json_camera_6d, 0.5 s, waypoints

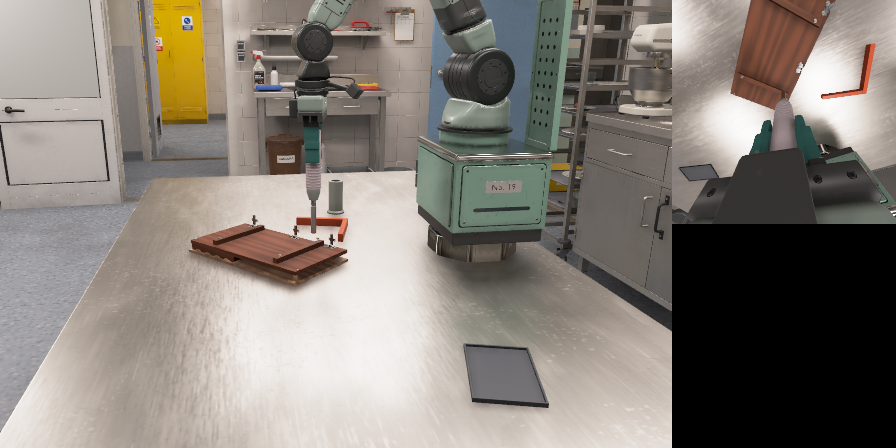R -46 -141 1219, 0 96 29, 8 -29 95, 32. Camera 443, 0 -96 -29
{"arm": {"position": [-0.046, -0.141, 1.219], "rotation": [-0.997, -0.019, 0.074, 0.076, -0.290, 0.954], "gripper": 0.032}}

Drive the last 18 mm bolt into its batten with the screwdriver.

{"arm": {"position": [-0.038, -0.136, 1.219], "rotation": [-0.997, -0.019, 0.074, 0.076, -0.290, 0.954], "gripper": 0.000}}
